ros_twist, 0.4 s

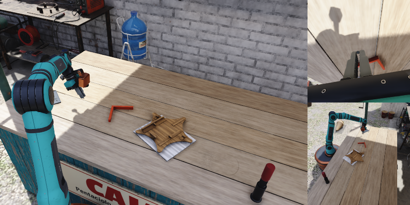R 655 296 859, 4 -41 -91, 99 10 0, 6. Base. Camera -267 -566 1732, 73 32 -61, 41 -91 2

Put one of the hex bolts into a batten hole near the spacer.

twist: {linear: {x: -0.012, y: -0.228, z: 0.018}, angular: {x: 0.42, y: 0.02, z: -0.18}}
gripper: {position: 0.000}
cmd_vel: {linear: {x: 0.000, y: 0.000}, angular: {z: 0.000}}
